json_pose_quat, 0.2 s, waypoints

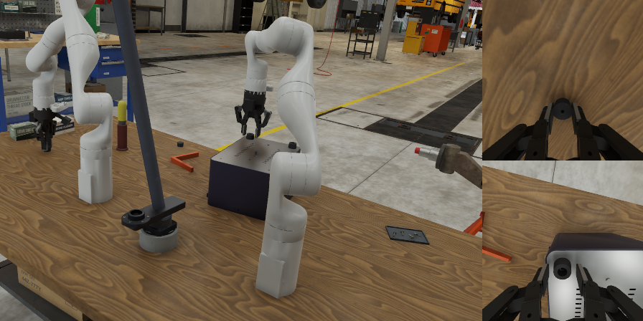R 542 88 189, 0 0 -100, 21 -98 0, 42. L 169 771 38, 0 0 -100, -86 -51 0, 27. Camera -730 -706 627, 79 51 -35, 57 -82 10
{"right": {"position": [0.542, 0.088, 0.189], "rotation": [0.001, 0.994, 0.108, -0.001], "gripper": 0.042}, "left": {"position": [0.169, 0.771, 0.038], "rotation": [0.001, 0.869, -0.494, -0.002], "gripper": 0.027}}

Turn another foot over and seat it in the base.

{"right": {"position": [0.542, 0.088, 0.206], "rotation": [-0.004, 0.994, 0.108, 0.001]}, "left": {"position": [0.170, 0.769, 0.055], "rotation": [0.003, 0.869, -0.494, 0.001], "gripper": 0.015}}
